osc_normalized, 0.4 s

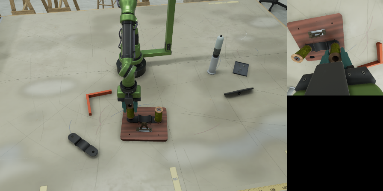R 380 -48 849, 0 1 -100, -15 -99 -1, 36. Camera 1078 -95 1652, -69 11 -72, 15 99 0

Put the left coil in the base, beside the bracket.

[0.000, -0.001, -0.129, 0.000, 0.000, 0.000, 0.99]
